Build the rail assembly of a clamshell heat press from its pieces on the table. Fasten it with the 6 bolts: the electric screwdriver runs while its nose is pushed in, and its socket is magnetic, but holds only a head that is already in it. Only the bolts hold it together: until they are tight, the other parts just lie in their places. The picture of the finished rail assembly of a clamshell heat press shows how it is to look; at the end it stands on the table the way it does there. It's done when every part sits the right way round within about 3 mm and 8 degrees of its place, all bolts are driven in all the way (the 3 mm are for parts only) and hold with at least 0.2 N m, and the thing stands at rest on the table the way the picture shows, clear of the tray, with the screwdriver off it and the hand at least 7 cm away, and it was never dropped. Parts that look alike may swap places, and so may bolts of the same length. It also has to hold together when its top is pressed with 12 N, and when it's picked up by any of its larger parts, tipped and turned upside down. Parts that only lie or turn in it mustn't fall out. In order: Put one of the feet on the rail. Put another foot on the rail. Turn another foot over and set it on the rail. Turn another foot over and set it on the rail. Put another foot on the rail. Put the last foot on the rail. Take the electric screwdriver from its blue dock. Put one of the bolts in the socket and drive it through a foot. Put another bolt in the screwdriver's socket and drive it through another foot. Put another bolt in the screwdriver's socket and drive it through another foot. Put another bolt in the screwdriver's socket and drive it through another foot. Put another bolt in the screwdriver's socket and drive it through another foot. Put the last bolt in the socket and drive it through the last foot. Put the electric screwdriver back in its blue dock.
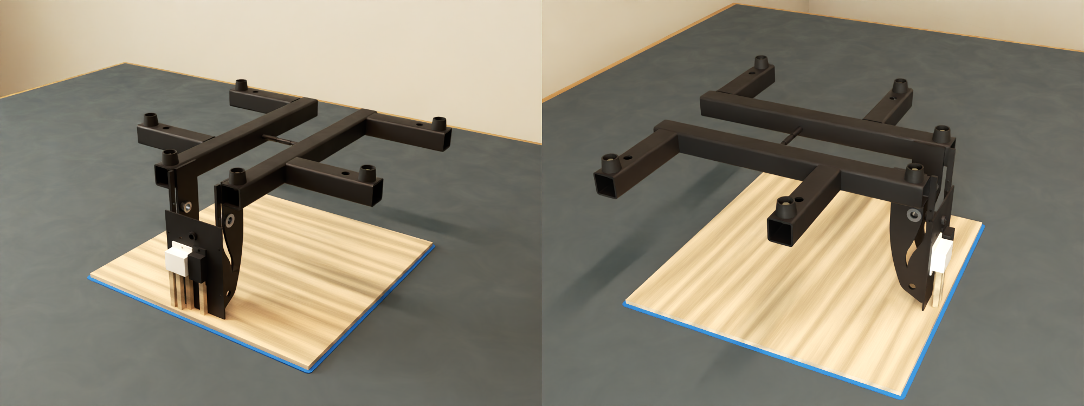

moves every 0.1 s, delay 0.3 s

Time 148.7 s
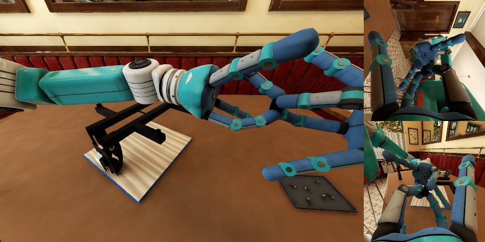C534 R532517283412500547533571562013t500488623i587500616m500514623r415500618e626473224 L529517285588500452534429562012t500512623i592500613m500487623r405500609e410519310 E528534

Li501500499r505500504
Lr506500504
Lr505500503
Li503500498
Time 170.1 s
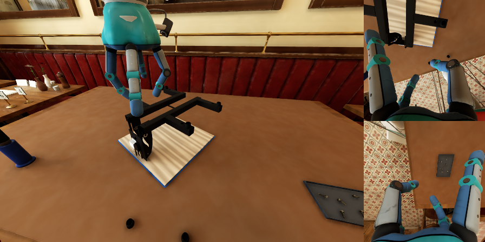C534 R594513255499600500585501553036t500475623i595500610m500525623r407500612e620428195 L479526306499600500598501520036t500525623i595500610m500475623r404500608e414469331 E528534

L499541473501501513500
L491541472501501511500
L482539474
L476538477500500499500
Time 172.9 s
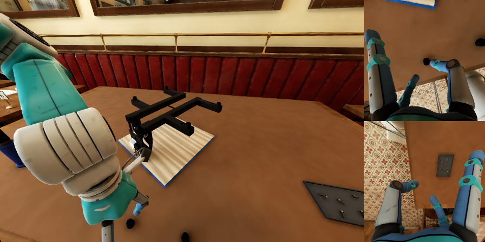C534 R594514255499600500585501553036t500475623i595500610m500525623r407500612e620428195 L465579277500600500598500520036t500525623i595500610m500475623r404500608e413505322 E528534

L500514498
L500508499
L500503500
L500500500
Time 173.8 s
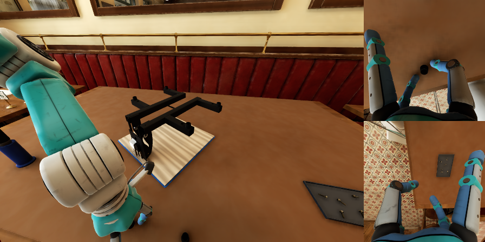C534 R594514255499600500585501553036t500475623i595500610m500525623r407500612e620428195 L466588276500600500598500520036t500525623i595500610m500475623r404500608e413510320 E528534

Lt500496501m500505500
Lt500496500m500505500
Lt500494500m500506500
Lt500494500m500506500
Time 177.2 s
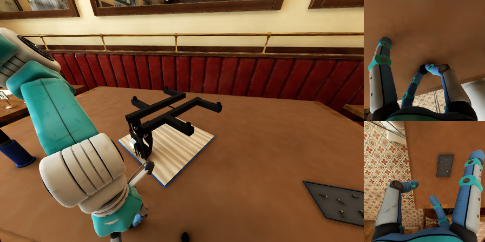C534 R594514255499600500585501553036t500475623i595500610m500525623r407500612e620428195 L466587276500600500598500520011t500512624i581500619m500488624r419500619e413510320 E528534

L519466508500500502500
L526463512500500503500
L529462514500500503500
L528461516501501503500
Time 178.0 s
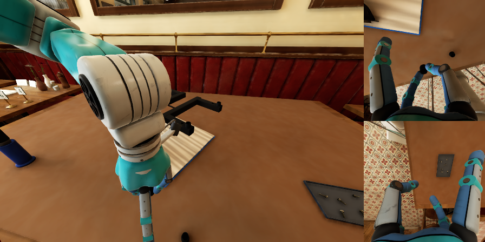C534 R596514255499600500584501554036t500475623i595500610m500525623r407500612e623428195 L485561286494600501598505520010t500512624i581500619m500488624r419500619e432494329 E528534

L493461528
L486465530500500499500
L478470533
L473473536500500498500
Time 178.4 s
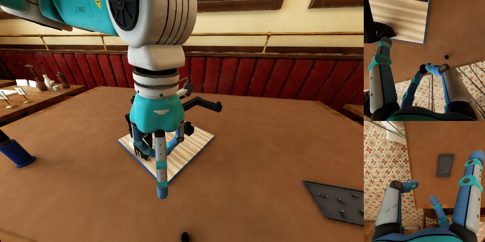C534 R596514255499600500584501554036t500475623i595500610m500525623r407500612e623428196 L487543297492600501598507520010t500512624i581500619m500488624r419500619e429479332 E528534

L470479537500500497500
L469485536500499497500
L468491537500499497500
L467497538500500497500
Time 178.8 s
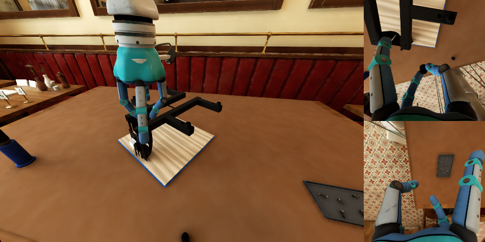C534 R594513255499600500585501553036t500475623i595500610m500525623r407500612e620428195 L474532312496600500598504519010t500512624i581500619m500488624r419500619e406468329 E528534

L470501535
L474506530
L480510524m500509496
L485512518
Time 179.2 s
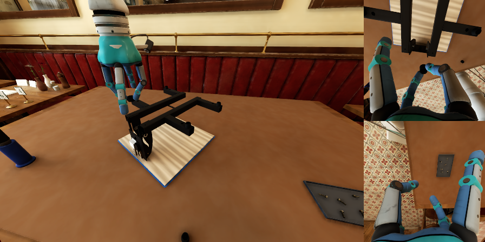C534 R593513255499600500585501553036t500475623i595500610m500525623r407500612e620428195 L460530328499600500598501520010t500512624i581500619m500488624r419500619e390463321 E528534

L491512512
L495509505
L498505501m500510495
hold
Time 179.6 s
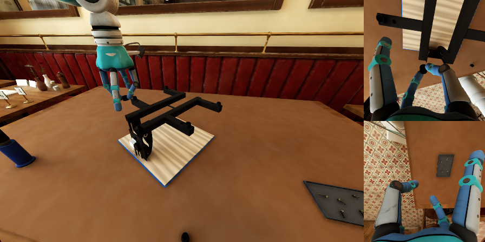C534 R594513255499600500585501553036t500475623i595500610m500525623r407500612e620428195 L453536337499600500598501520010t500512624i581500619m500488624r419500619e386465318 E528534

hold
L500498499
hold
hold
hold
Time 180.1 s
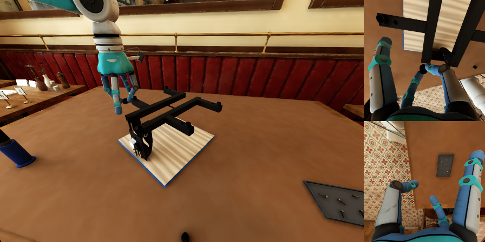C534 R594513255499600500585501553036t500475623i595500610m500525623r407500612e620428195 L453537338499600500598501520010t500512624i581500619m500488624r419500619e386465318 E528534

hold
L500498499500500499500
Le500496500
hold
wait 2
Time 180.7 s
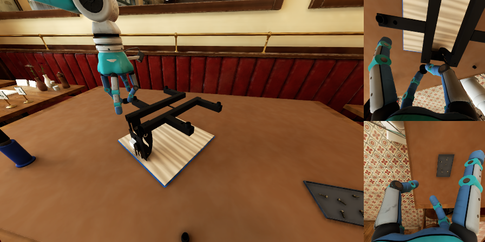C534 R594513255499600500585501553036t500475623i595500610m500525623r407500612e620427195 L453537337500600500598500520010t500512624i581500619m500488624r419500619e386465318 E528534

Lt500493497
hold
hold
hold
L500500499
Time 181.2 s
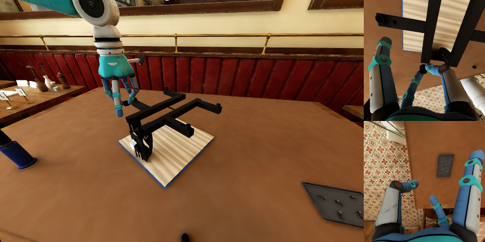C534 R594515255499600500585501553036t500475623i595500610m500525623r407500612e620428196 L453539337500600500598500520010t500512624i581500619m500488624r419500619e386466318 E528534

L501505498
L501511498
L500517498
L500518498
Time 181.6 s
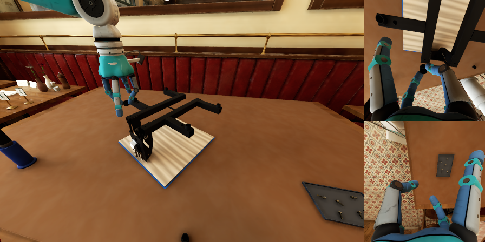C534 R594515255499600500585501553036t500475623i595500610m500525623r407500612e620428196 L453540337500600500598500520010t500512624i581500619m500488624r419500619e386467319 E528534

L501514498
L501508499
L500505499
L499502499
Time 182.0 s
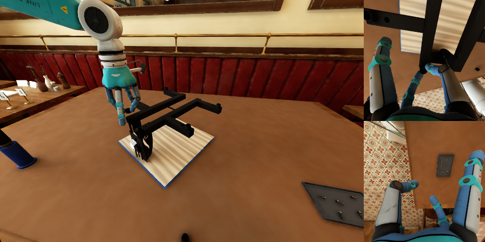C534 R594515255499600500585501553036t500475623i595500610m500525623r407500612e620428196 L454547337500600500598500520010t500512624i581500619m500488624r419500619e387471319 E528534

hold
Lt500496498m500506497
Lt500499500m500501500
Lt500501500m500498500
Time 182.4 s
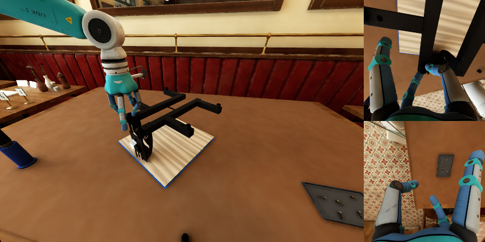C534 R594515255499600500585501553036t500475623i595500610m500525623r407500612e620428196 L454550337500600500598500520010t500512624i581500619m500488624r419500619e388472320 E528534

Lt500503500m500497500
Lt500504499m500496499
Lt500507499i504500498m500494499r497500498
Lt500511499i509500495m500489499r491500494
Lt500508500i510500493m500491500r490500493
Lt500505500i510500492r489500493
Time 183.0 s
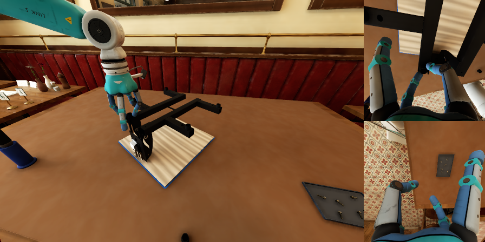C534 R594515255499600500585501553036t500475623i595500610m500525623r407500612e620428196 L454550337500600500598500520018t500516624i581500619m500485624r419500619e388472320 E528534

Li508500494
Li505500496m500499500r495500496
Li503500498
Li501500499
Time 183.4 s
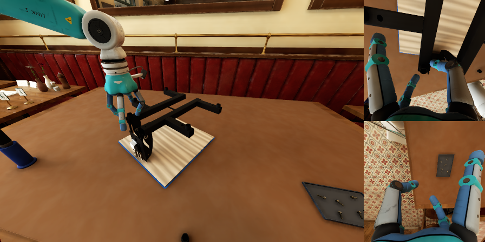C534 R594515255499600500585501553036t500475623i595500610m500525623r407500612e620428196 L454550337500600500598500520036t500525624i591500612m500476623r408500612e388472320 E528534

Lr499500499
hold
hold
hold
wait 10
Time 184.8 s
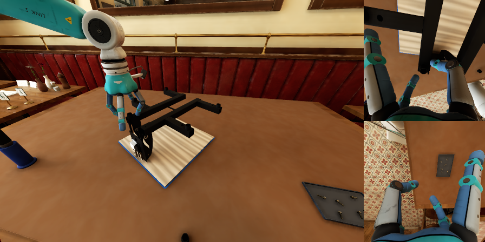C534 R594515255499600500585501553036t500475623i595500610m500525623r407500612e620428196 L454550337500600500598500520036t500525623i596500609m500475623r404500609e388472320 E528534

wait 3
L500494499
L500488499
L502482497
L504479493
L512480483
L521484473
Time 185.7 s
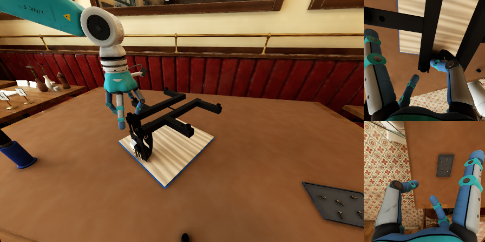C534 R594515255499600500585501553036t500475623i595500610m500525623r407500612e620428196 L454547336500600500598500520036t500525623i596500609m500475623r404500609e387470319 E528534

L528489465
L531492461
L532495459e533508516
Re500500500 L532498460
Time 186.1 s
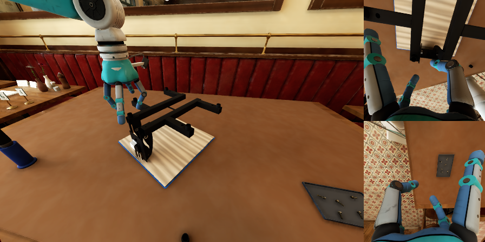C534 R594515255499600500585501553036t500475623i595500610m500525623r407500612e620428196 L461540328500600500598500520036t500525623i596500609m500475623r404500609e392470322 E528534

L531502459
L529506457
L526511458e546520508
L523521460
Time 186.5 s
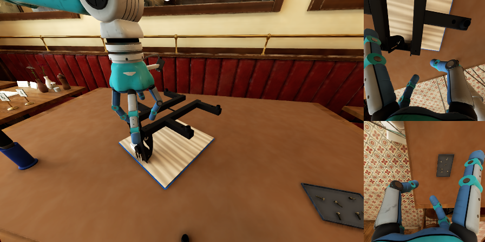C534 R600516251499600500584501554036t500475623i595500610m500525623r407500612e627429192 L480539305500600500598500521036t500525623i596500609m500475623r404500609e413476323 E528534

L521527464
L519532467
L518535470
L517536471
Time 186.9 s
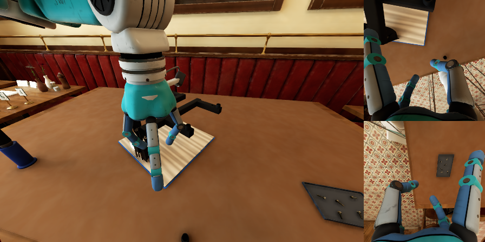C534 R594515255499600500585501553036t500475623i595500610m500525623r407500612e620428196 L486546293500600500598500520036t500525623i596500609m500475623r404500609e427487330 E528534

L515537472
L512536474
L509532479
L506528485
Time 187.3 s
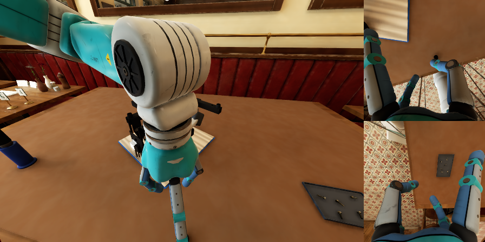C534 R594515255499600500585501553036t500475623i595500610m500525623r407500612e620428196 L494562280500600500598500520036t500525623i596500609m500475623r404500609e440502325 E528534

L503521491
L500513495e503506496
L499506498
hold
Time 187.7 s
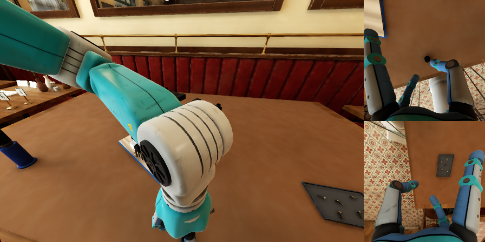C534 R594515255499600500585501553036t500475623i595500610m500525623r407500612e620428196 L497577272500600500598500520036t500525623i596500609m500475623r404500609e445512319 E528534

hold
hold
hold
hold
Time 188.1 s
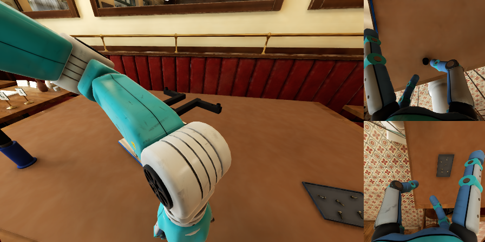C534 R594515255499600500585501553036t500475623i595500610m500525623r407500612e620428196 L497579271500600500598500520036t500525623i596500609m500475623r404500609e445512319 E528534

hold
hold
hold
L500499499
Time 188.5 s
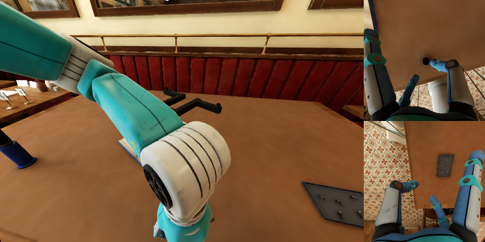C534 R594515255499600500585501553036t500475623i595500610m500525623r407500612e620428196 L497579271500600500598500520036t500525623i596500609m500475623r404500609e445512319 E528534

hold
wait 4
L500500499
L501505498
L501511498
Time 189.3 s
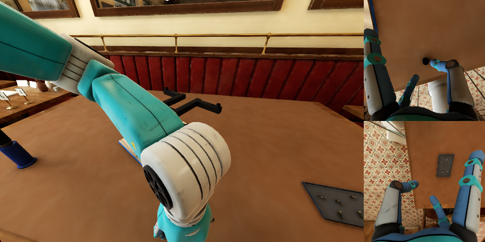C534 R594515255499600500585501553036t500475623i595500610m500525623r407500612e620428196 L497579271500600500598500520036t500525623i596500609m500475623r404500609e445512319 E528534

L501516498
L501517499
L500513500
L500508500
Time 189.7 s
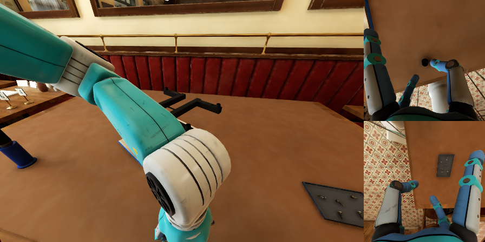C534 R594515255499600500585501553036t500475623i595500610m500525623r407500612e620428196 L498583270500600500598500520036t500525623i596500609m500475623r404500609e445515317 E528534

L500503499
hold
hold
Lt500494500m500505500
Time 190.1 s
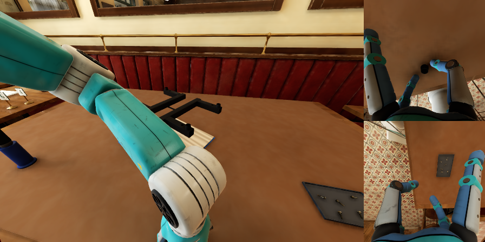C534 R594515255499600500585501553036t500475623i595500610m500525623r407500612e620428196 L498589270500600500598500520036t500525623i596500609m500475623r404500609e445517316 E528534

hold
Lt500494500m500505500
Lt500494500m500506500
Lt500494500m500506500
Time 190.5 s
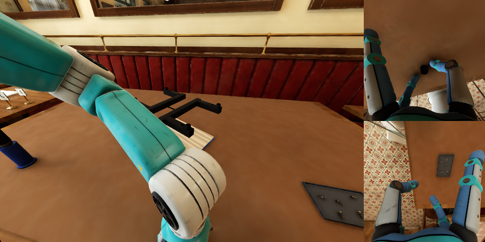C534 R594515255499600500585501553036t500475623i595500610m500525623r407500612e620428196 L498589270500600500598500520030t500521624i596500609m500478623r404500609e445517316 E528534

Lt500494500m500506500
Lt500494500m500506500
Lt500494500m500506500
Lt500497499m500504499
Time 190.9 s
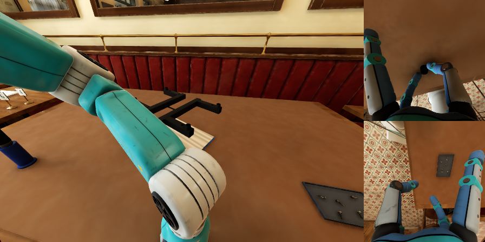C534 R594515255499600500585501553036t500475623i595500610m500525623r407500612e620428196 L498589270500600500598500520017t500514624i596500609m500484624r404500609e445517316 E528534

Lt500496497i499500501m500506496r501500501
Lt500494496i495500504m500509495r504500503
Lr505500504
Lt500493497i495500504m500509496r505500504
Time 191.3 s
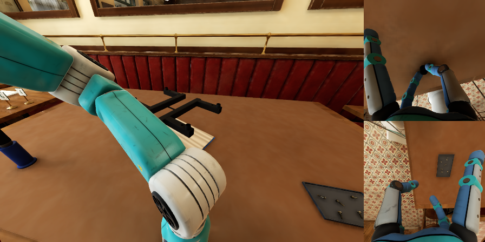C534 R594515255499600500585501553036t500475623i595500610m500525623r407500612e620428196 L498589270500600500598500520012t500512624i596500609m500486624r404500609e445517316 E528534

Li495500504r505500504
Li495500504r505500504
Lt500494497i494500504r506500504
Li494500504r506500504
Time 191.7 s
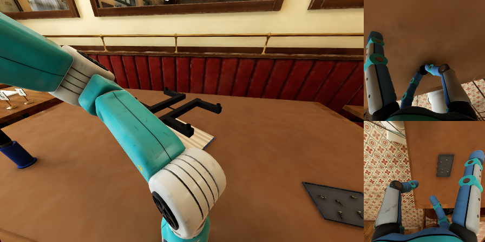C534 R594515255499600500585501553036t500475623i595500610m500525623r407500612e620428196 L498589270500600500598500520011t500511623i590500613m500486623r409500613e445517316 E528534

Lr506500504
Li496500502
Lr503500502
Li498500501
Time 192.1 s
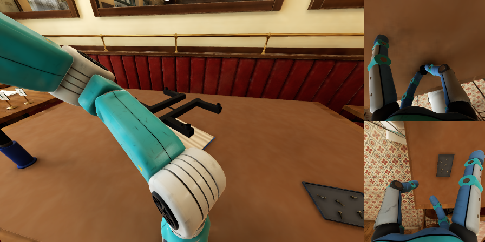C534 R594515255499600500585501553036t500475623i595500610m500525623r407500612e620428196 L498589270500600500598500520011t500511623i584500618m500486623r416500617e445517316 E528534

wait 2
L500494500
L500489499
L498479503
L495468509
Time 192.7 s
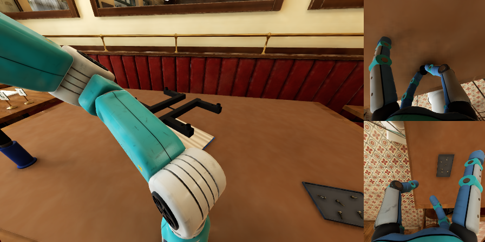C534 R594515255499600500585501553036t500475623i595500610m500525623r407500612e620428196 L498589270500600500598500520011t500511623i581500619m500486623r419500619e445516316 E528534

L493461516
L491458522
L489458526
L488459527
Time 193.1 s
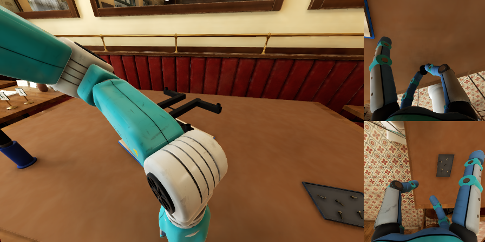C534 R594515255499600500585501553036t500475623i595500610m500525623r407500612e620428196 L497579273500600500598500520011t500511623i581500619m500486623r419500619e443510321 E528534

L487459529
L487458530e476461513
L486459529
L485460529
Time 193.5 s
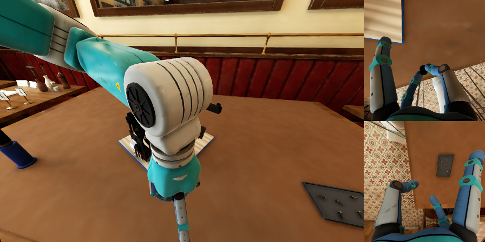C534 R594515255499600500585501553036t500475623i595500610m500525623r407500612e620428196 L492561285501600500598499520011t500511623i581500619m500486623r419500619e433495328 E528534

L482463530
L480466532
L479471534
L477477535
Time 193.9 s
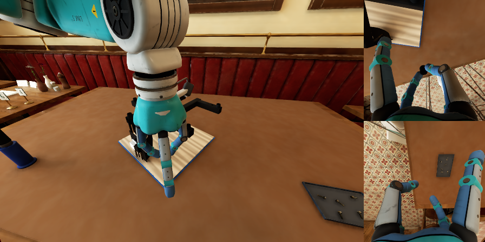C534 R594515255499600500585501553036t500475623i595500610m500525623r407500612e620428196 L486544298501600500598499520011t500511623i581500619m500486623r419500619e420479331 E528534

L477486532
L479494528m500510496
L483503522
L489511516
